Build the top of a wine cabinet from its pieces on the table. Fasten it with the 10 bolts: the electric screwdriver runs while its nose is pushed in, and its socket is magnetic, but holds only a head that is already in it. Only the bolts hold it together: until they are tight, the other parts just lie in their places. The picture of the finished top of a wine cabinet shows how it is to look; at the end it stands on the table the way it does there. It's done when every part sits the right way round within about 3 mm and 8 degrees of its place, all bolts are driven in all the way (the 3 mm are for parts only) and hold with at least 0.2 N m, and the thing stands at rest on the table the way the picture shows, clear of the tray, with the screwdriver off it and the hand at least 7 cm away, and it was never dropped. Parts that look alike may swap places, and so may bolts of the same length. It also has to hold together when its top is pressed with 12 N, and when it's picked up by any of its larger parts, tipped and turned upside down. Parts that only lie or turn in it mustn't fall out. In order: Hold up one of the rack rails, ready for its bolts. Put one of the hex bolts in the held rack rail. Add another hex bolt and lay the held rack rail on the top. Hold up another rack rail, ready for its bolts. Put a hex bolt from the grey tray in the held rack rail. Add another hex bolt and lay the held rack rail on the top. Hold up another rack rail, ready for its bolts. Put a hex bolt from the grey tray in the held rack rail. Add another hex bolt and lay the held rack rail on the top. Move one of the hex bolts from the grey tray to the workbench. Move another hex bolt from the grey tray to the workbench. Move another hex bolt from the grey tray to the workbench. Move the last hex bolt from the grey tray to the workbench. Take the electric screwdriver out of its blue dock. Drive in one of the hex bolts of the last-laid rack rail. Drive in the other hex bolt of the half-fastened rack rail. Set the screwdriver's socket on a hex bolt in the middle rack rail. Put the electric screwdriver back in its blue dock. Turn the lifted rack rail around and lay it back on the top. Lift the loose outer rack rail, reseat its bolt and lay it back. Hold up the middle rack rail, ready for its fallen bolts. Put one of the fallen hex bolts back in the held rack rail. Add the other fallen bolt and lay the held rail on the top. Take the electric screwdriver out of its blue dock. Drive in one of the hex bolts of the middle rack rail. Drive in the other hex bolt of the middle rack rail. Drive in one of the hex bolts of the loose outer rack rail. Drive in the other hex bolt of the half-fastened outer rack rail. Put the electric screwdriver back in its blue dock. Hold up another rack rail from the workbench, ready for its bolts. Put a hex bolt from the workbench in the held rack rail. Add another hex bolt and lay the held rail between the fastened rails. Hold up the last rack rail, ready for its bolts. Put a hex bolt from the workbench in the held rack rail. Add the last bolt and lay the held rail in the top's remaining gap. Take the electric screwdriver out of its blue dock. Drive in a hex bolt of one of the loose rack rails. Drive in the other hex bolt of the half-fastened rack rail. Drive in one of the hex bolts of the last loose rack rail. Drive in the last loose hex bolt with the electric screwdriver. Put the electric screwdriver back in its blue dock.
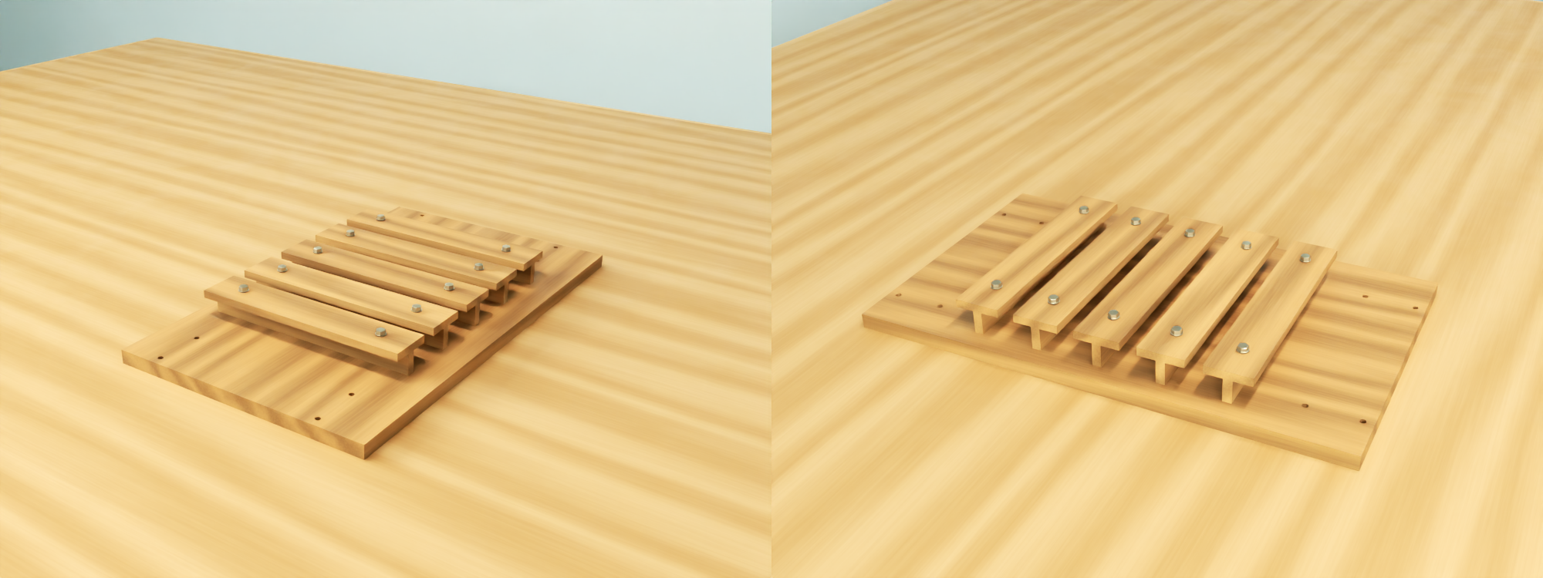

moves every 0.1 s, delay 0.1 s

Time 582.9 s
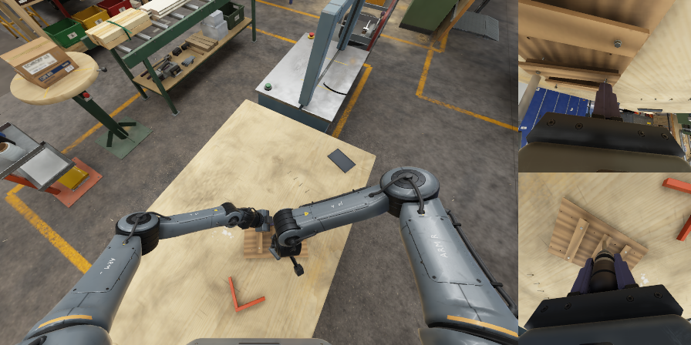C564 R519691262501600502425502434035e581590285 L521717289566575503496499600000e416621265 E500564

L501497499
L502493500
L501491501
L500492500
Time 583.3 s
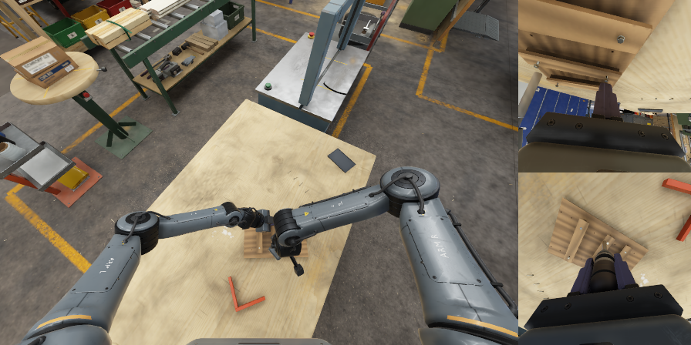C564 R519691262501600502425502434035e581590285 L521715288566575503496499600000e415620266 E500564

L500495500
hold
hold
L500500500
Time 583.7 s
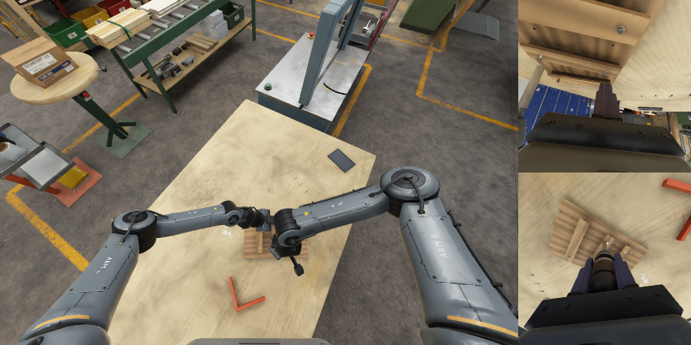C564 R519691262501600502425502434035e581590285 L521713288566575503496499600000e414620266 E500564

hold
hold
hold
hold
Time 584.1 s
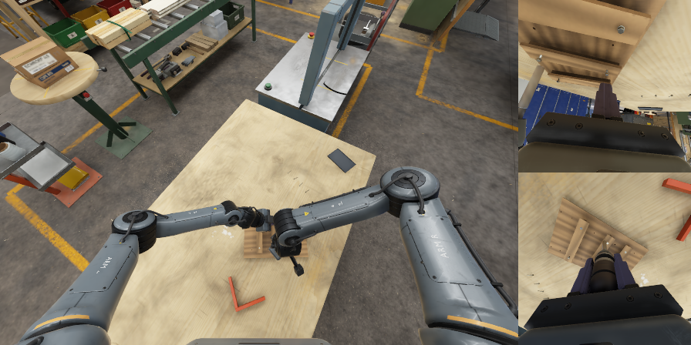C564 R519691262501600502425502434035e581590285 L521713288566575503496499600000e414620266 E500564

hold
hold
hold
hold
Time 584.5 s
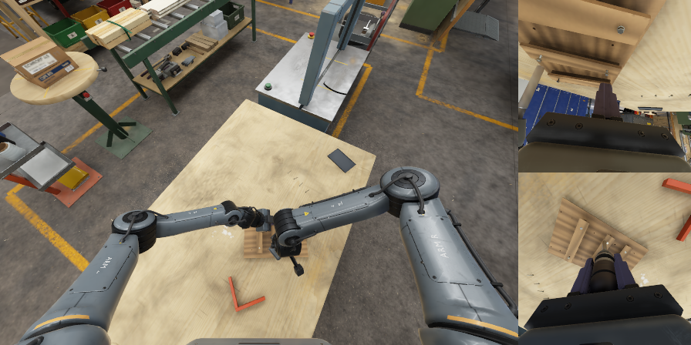C564 R519691262501600502425502434035e581590285 L521713288566575503496499600000e414620266 E500564

hold
hold
hold
hold
